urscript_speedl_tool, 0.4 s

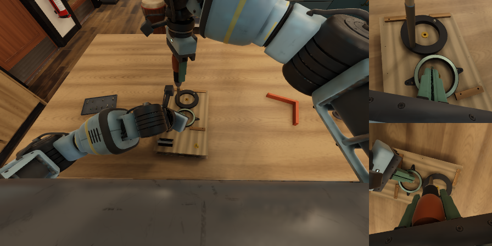R -18 289 367, -6 100 -7, -37 4 93, 37. L -14 424 288, 33 75 58, 87 0 -50, 2. Base. Camera 475, 0 86 52, 100 0 0

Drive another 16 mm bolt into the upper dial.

speedl(in_tool([0.037, -0.006, 0.001, -0.04, -0.26, 0.02]), a=5) # right
rq_move(254) # right
speedl(in_tool([0.001, 0.000, 0.000, 0.00, 0.00, 0.00]), a=5) # left
rq_move(255) # left
set_base([0.000, 0.000, 0.000])
